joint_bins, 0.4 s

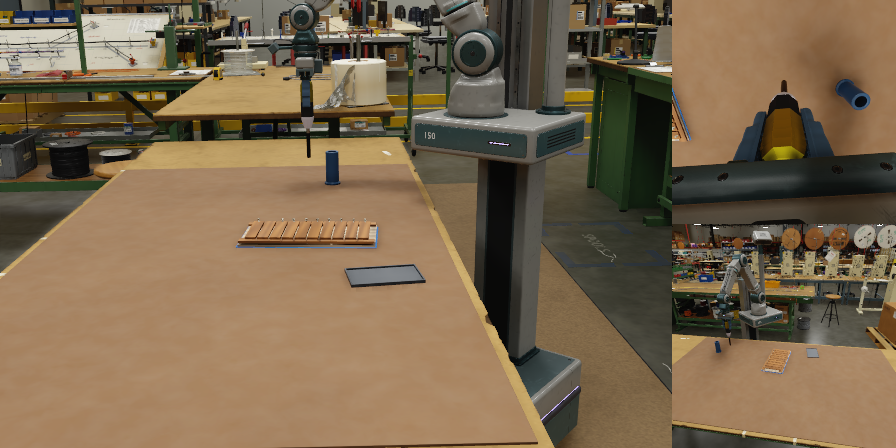R joints 71 25 8 113 -5 42 -9, 257 -412 268, 0 0 -100, -78 -62 0, 33. Torso joints 611. Base. Camera 1824 1026 547, -73 -62 -28, -65 76 -2

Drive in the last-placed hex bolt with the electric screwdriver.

113 143 157 115 103 130 87 54 128 128 128 128
